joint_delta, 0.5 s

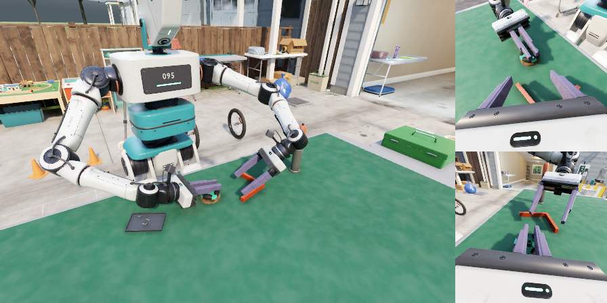R joints 41 37 -66 85 -46 45 -90, 444 22 46, -1 97 -26, 100 -1 -5, 16. L joints 75 33 -93 58 -44 79 -102, 494 105 55, -32 -70 -64, -91 42 0, 103. Torso joints 315. Base. Camera 1038 -371 583, -70 53 -48, 59 81 2

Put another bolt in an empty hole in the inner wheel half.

R562540460544518502588497 L501500500500500500501500
